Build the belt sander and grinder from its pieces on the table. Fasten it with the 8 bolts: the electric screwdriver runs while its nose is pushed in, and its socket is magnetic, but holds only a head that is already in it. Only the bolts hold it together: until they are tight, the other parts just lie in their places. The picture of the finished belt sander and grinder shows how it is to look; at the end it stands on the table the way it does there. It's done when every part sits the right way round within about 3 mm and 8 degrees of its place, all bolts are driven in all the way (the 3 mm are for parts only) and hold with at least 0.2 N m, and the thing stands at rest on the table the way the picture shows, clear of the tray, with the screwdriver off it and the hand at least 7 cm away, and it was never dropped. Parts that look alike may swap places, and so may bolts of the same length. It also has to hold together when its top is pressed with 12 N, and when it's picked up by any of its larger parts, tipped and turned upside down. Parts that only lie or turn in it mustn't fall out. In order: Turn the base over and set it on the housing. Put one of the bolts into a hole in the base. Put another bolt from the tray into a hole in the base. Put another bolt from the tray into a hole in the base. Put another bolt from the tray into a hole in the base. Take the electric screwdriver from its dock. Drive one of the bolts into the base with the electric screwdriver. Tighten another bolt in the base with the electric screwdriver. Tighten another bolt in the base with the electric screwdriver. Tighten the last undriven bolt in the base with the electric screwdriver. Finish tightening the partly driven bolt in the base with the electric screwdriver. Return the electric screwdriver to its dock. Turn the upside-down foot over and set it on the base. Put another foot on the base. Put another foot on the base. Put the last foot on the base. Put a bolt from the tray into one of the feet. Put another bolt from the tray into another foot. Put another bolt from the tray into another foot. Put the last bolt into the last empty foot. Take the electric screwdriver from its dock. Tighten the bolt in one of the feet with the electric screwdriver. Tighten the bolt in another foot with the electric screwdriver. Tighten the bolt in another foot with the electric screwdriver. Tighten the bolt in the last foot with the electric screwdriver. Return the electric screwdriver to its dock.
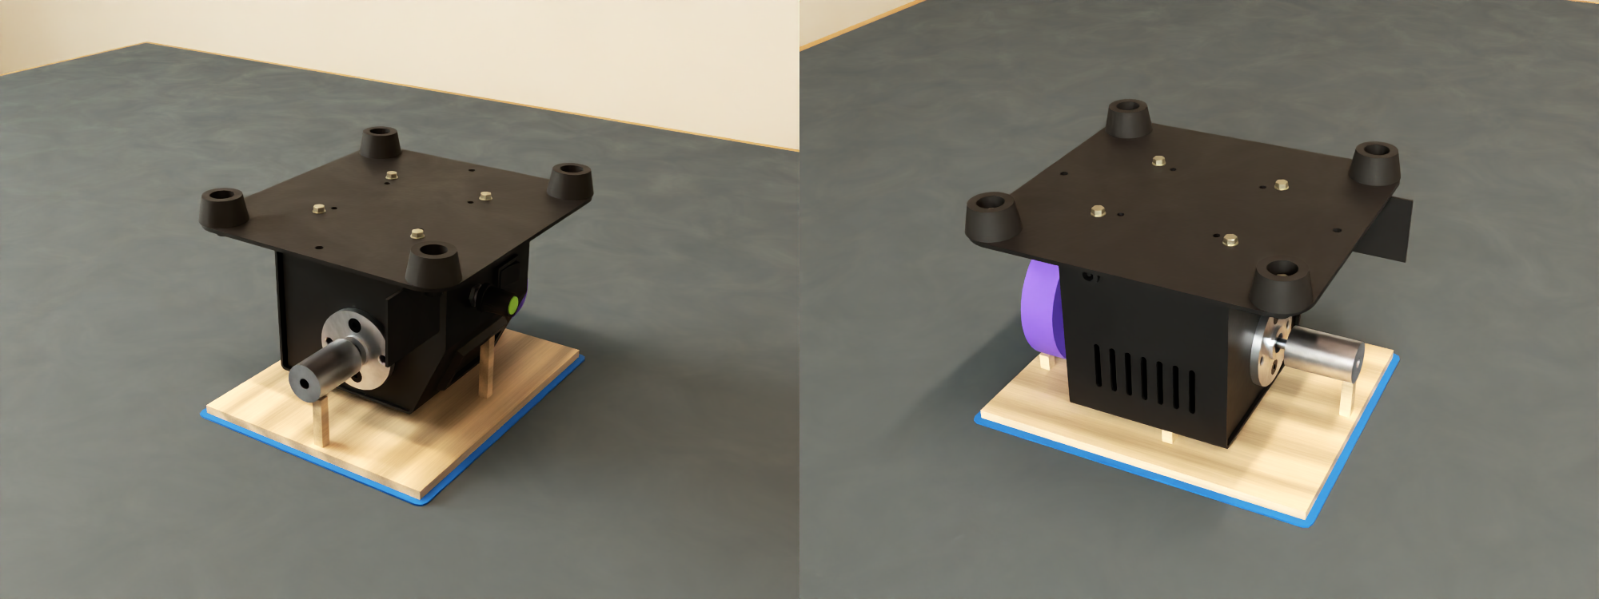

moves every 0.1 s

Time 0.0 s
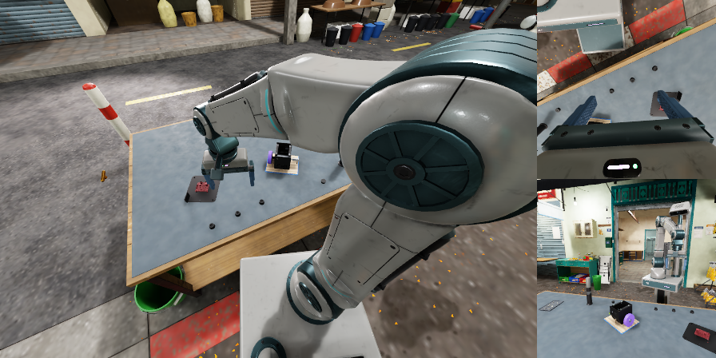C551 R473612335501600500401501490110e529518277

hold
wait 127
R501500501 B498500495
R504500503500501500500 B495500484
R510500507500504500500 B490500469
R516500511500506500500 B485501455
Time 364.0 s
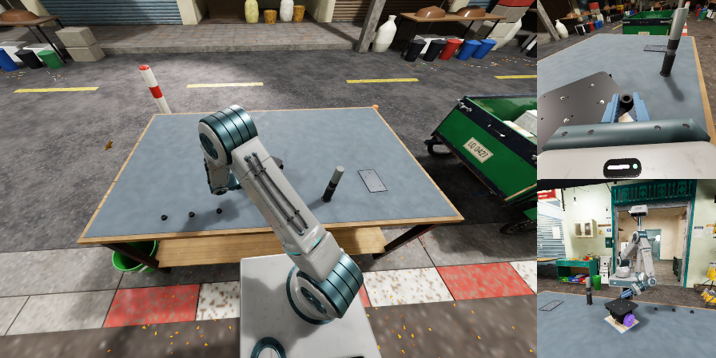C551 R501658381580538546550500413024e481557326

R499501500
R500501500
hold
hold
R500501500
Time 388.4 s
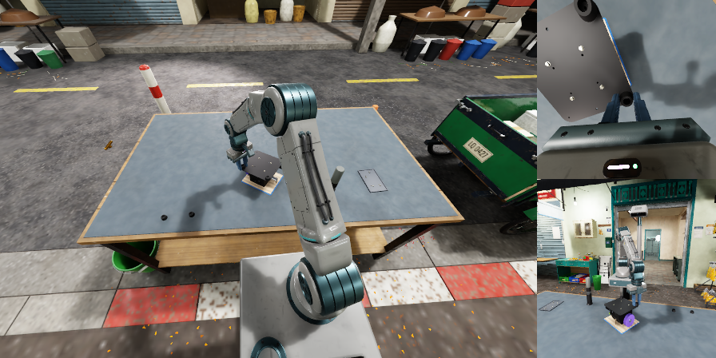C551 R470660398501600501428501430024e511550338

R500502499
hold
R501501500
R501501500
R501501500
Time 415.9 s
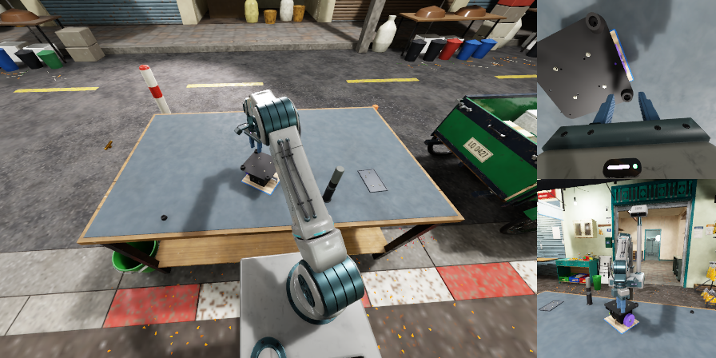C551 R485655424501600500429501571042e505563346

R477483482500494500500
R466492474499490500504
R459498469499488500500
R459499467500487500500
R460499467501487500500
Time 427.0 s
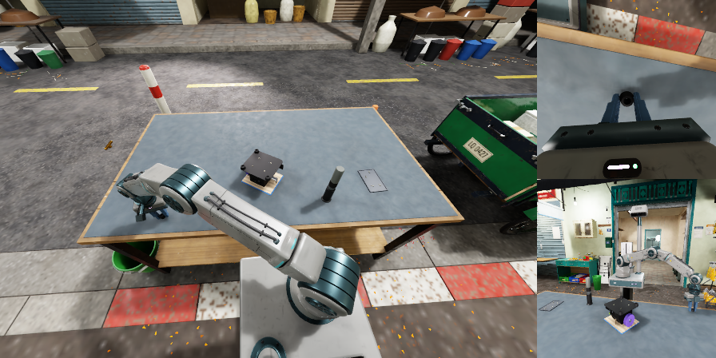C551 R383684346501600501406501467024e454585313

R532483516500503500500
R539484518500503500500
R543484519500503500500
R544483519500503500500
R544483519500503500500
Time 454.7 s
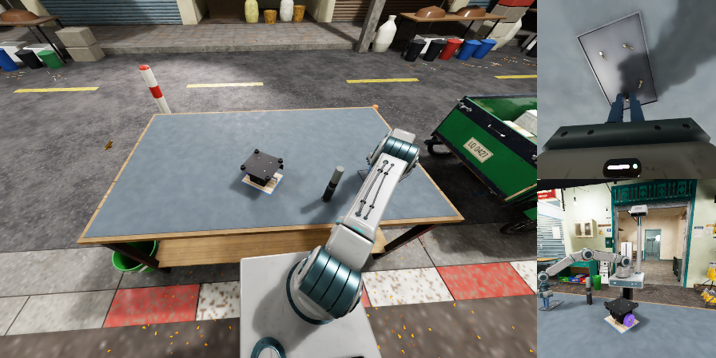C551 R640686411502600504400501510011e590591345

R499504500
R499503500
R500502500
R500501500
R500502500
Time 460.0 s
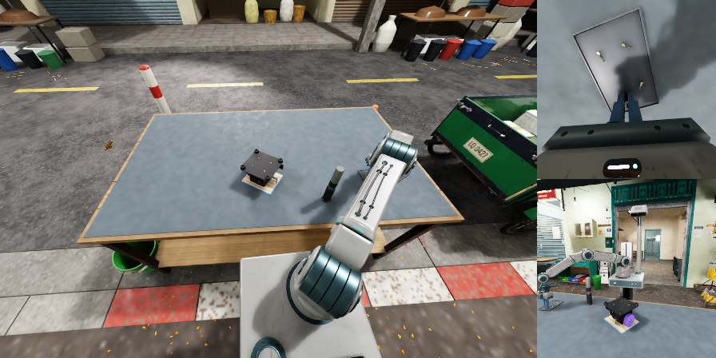C551 R640688411502600504400501510006e591592345

R500483499500500501500
R489479498497502503500
R475479496493505505500
R460481494489508508500
R450482492486510510500
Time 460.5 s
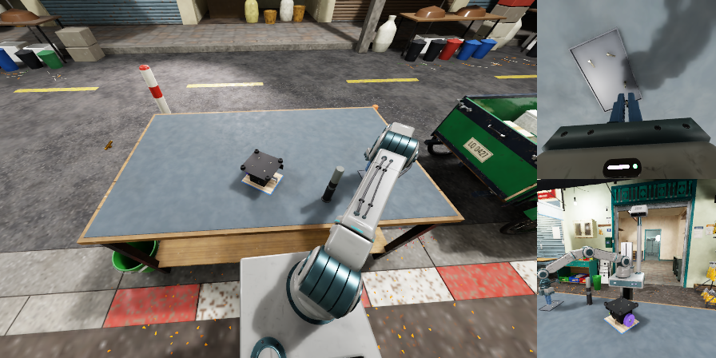C551 R631678409495600495401496516006e587585345

R446483492485511512500
R445483493485512512500
R446484493484512512500
R445485494484512512500
R445485495485511513500
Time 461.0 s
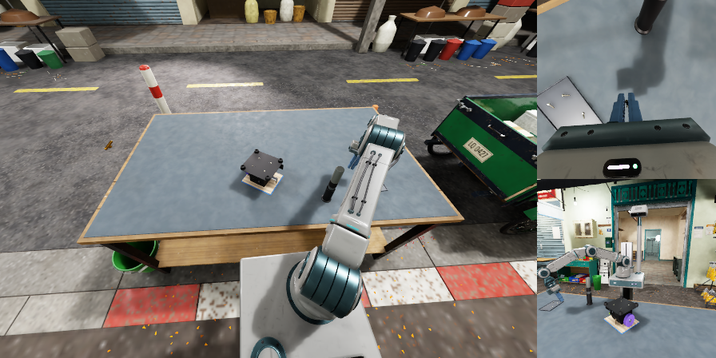C551 R603670405472592472410484540006e579584350

R446483495485511513500
R445483495485512512500
R444486495484512512500
R442486495484512513500
R443486494484512513500
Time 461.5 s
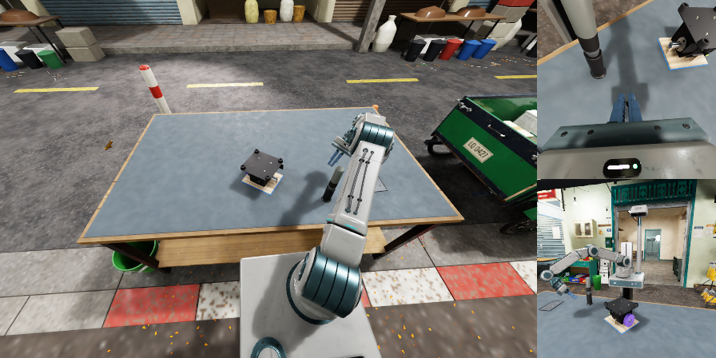C551 R573662402446573458425480562006e573583353

R444485494485512512500
R445485495485512512500
R446485495485512513500
R446485495485512513500
R447486495485512512500
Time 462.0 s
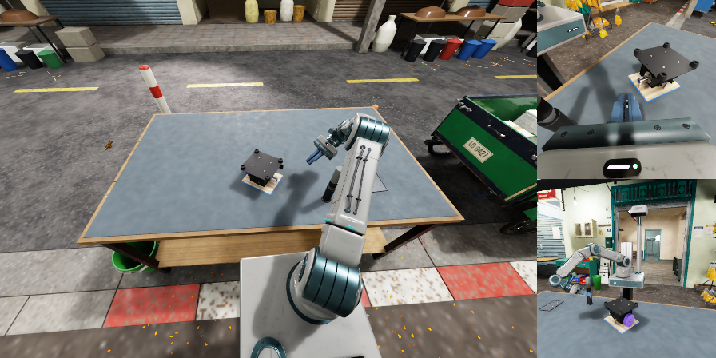C551 R544654399423547456444486582006e569580353

R450488497486511511500
R456490498488510510500
R461491499489509508500
R469495498491507507500
R476500498493505506500
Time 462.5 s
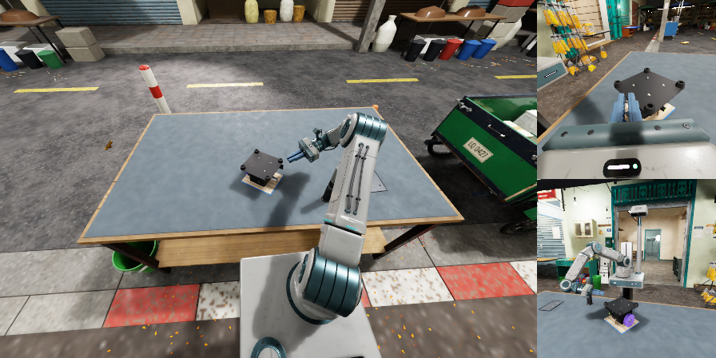C551 R522649398411524462460497592006e566577354

R487507499496504504500
R495511501
R500508501
hold
hold
hold
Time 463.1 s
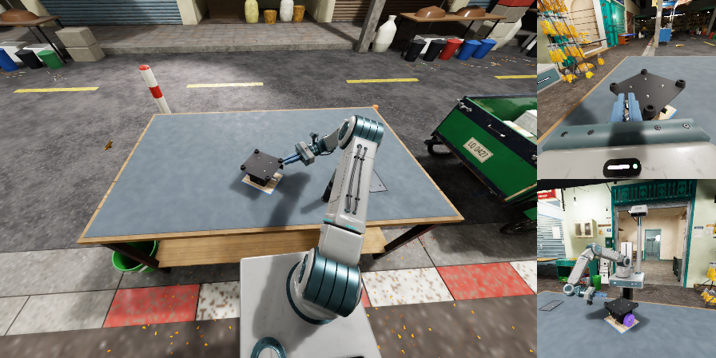C551 R519652397409520464463499593006e566580354

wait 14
R498500504
R496500510
R493500515
R492500518
R493500517
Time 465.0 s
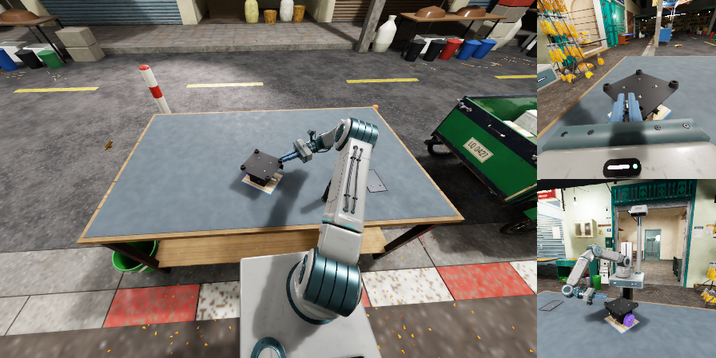C551 R516652403409520464463499593006e564584357

R494501515
R495504510500500500500
R498507504
R500505501
hold
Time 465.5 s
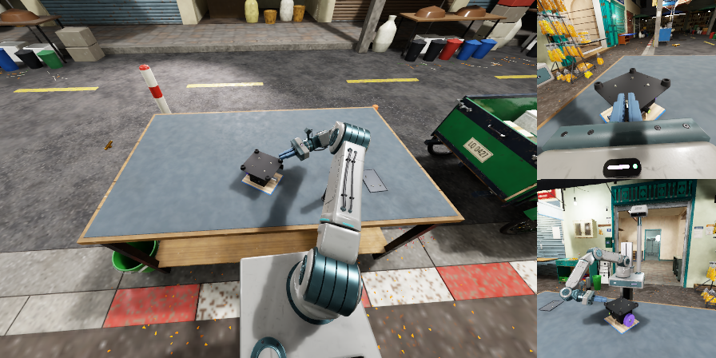C551 R514654407409520464463499593006e562589359

R500500500
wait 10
R500501500
hold
R501502500
hold
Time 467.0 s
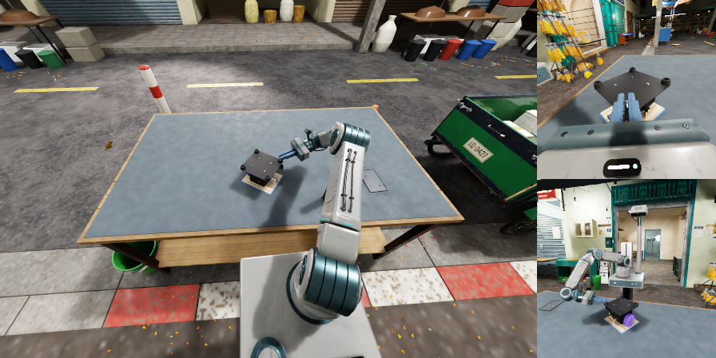C551 R515655408409520464463499593006e562589359

R501502500
R500501500
R500501500
R500501500
hold
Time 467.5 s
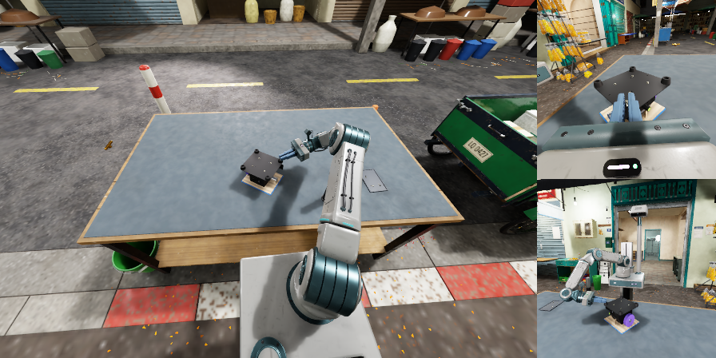C551 R515655408409520464463499593006e562590359

R500501500
hold
hold
hold
R500500500
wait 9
R500500500500500499515
R500500500500500499503
hold
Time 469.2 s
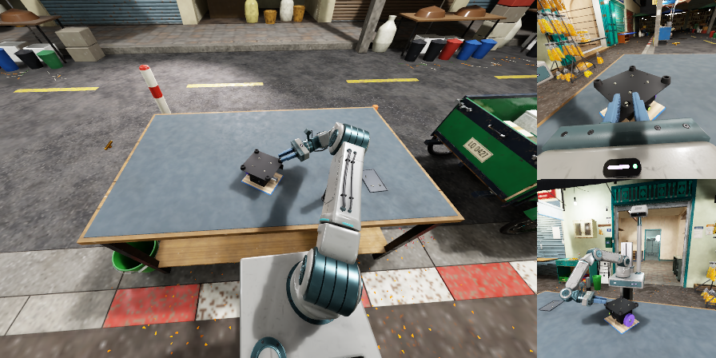C551 R515656408409520464463499593010e562590359

hold
hold
hold
hold
hold
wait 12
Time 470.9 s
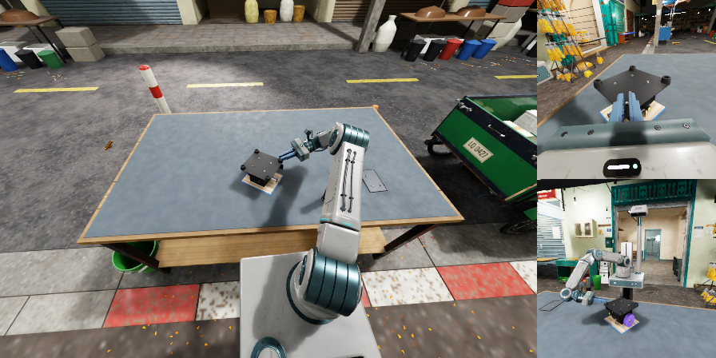C551 R515656408409520464463499593008e562590359

hold
hold
hold
hold
hold
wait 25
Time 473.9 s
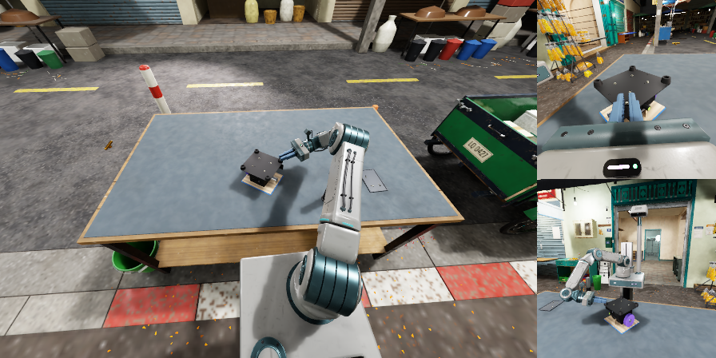C551 R515656408409520464463499593008e562590359

hold
hold
hold
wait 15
R500496500
R500488500
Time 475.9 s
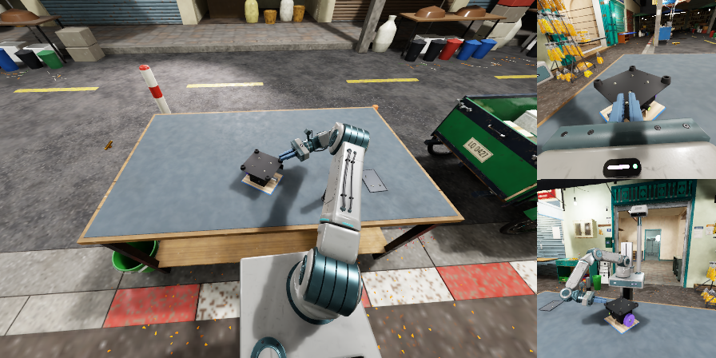C551 R515655408409520464463499593008e562590359

R505483498502498499505
R518485495506495497500
R533492493510491495500
R545499491513488493500
R551505490515486492500
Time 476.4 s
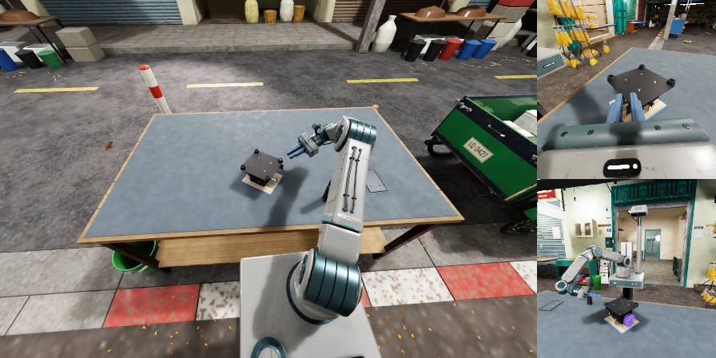C551 R527650405415532457452490587013e564584356

R554509489515486492500
R555512489515486492503
R555513489516486492500
R555512490516486491500
R554511491516486491500
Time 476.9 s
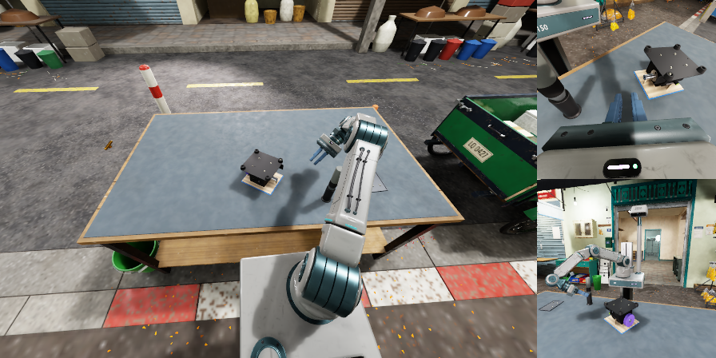C551 R556656400433556451430476567016e571583354

R554511492515486491504
R554512492515486491500
R553513492516486491500
R552513491516486491500
R551514492515486491504
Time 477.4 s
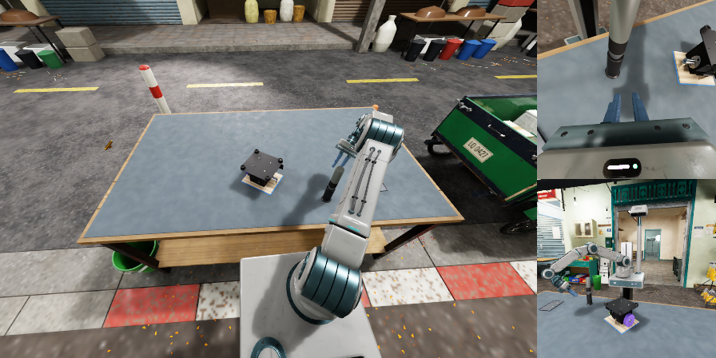C551 R584662396456578456412473540020e576578349

R551515493515486491500
R552515494515486492500
R553514494516486492500
R554514495516487491504
R553514495515487491500
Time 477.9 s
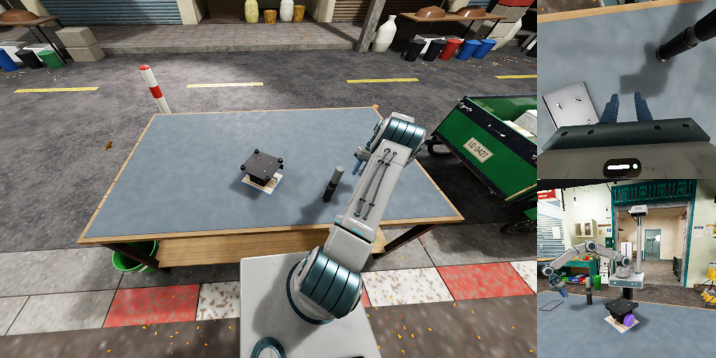C551 R612670392478594472403480510028e584574342

R551515494515487492500
R548515495514488492500
R543514495513489493503
R536511496511490494500
R532510496510492494500
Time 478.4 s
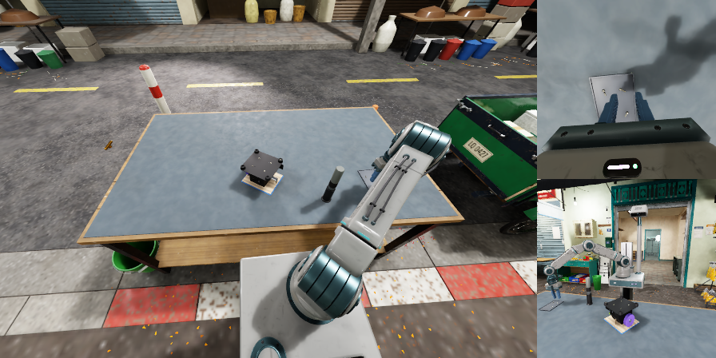C551 R636677390494600493401493485031e593573335

R527509497509493495500
R522509497507494496500
R515510498505496497500
R508509499
R503505500
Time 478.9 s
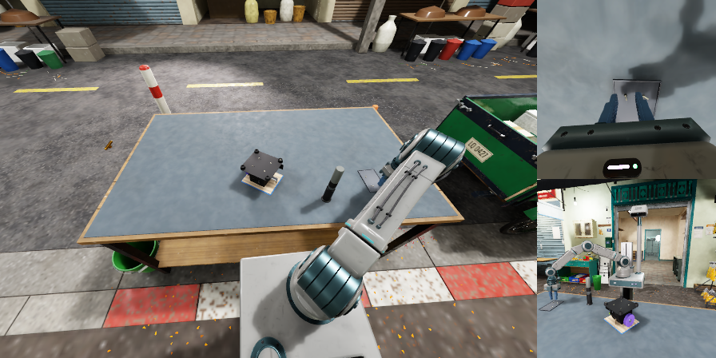C551 R646682389500600503403501476031e598575331

hold
hold
hold
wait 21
R500500500501499500480
R500502499
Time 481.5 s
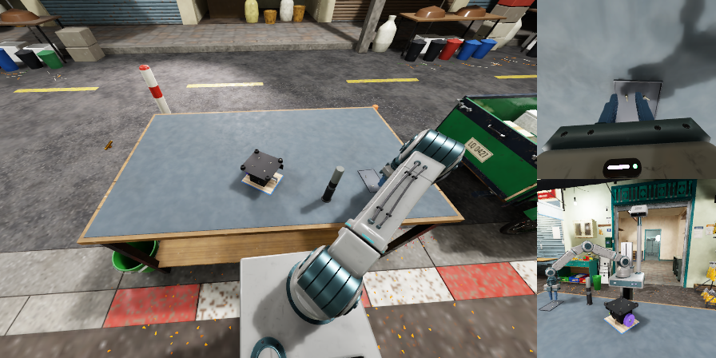C551 R646682389500600504403501475019e598575331

R500505499500499500500
R500506500
R500505500500499500500
R500505499
R500506499500499500500
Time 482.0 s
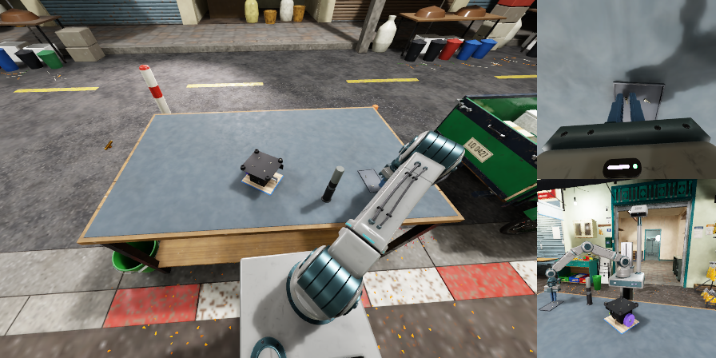C551 R647685389500600504404501474011e599577331

R500507500
R500505500
R500503500
R500502500
R501502500
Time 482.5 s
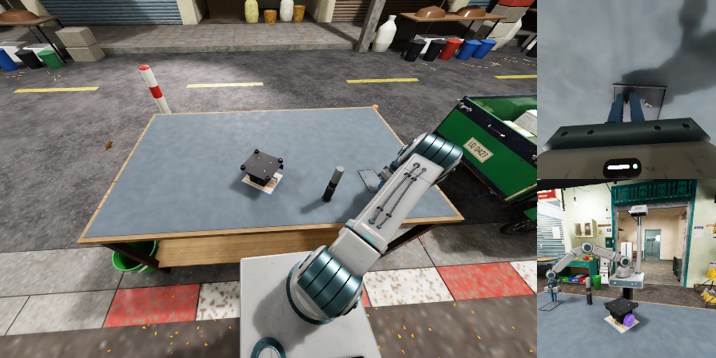C551 R647687388500600504404501473011e599578331

hold
R500501501
R500501501
R500502501
hold
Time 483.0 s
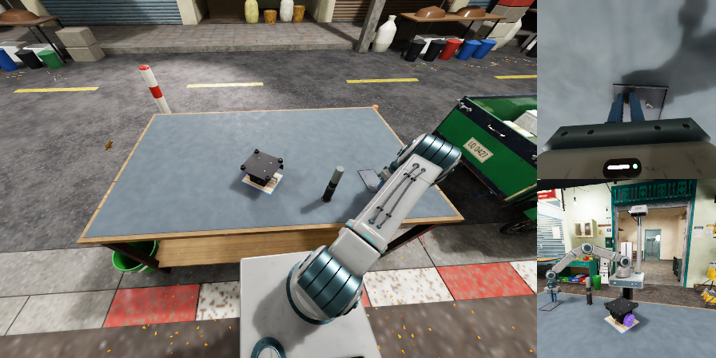C551 R647688389500600504404501473011e600579332

R500500500
hold
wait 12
R500500500500500500489
hold
hold
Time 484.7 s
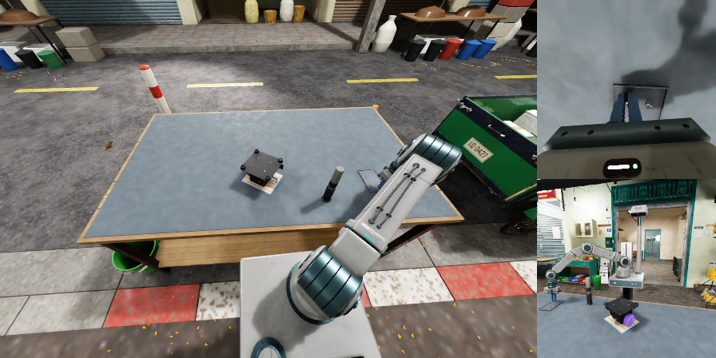C551 R647688389500600504404501473006e599579332

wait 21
R501497500
R501489500
R498481500499501500500
R487474500497502501500
R476470499494504503500
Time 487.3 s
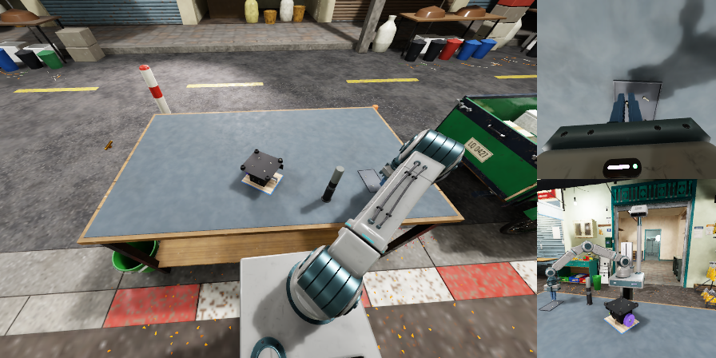C551 R645681389500600502403500475006e597574331

R466466497491507504500
R461465494488509505500
R459466494487509505500
R458467493487509505500
R457465493488510505500
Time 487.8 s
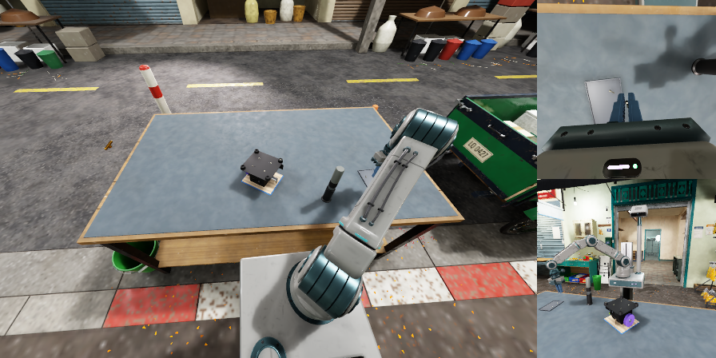C551 R625663386491598484401490490006e585562333

R456463493488510505500
R456464492487509506500
R456466491487509506500
R458466492487509505500
R459465492487509505500
